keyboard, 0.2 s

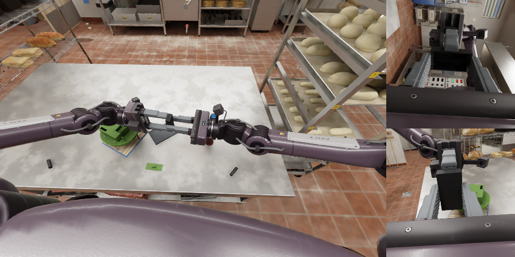R -71 385 290, -99 0 17, 17 0 99, 30. L -94 385 295, 99 0 -17, 0 -100 1, 57. Base. Head 10 55. Camera 675, 0 82 57, 100 0 0

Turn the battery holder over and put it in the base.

R> x30 L> x10
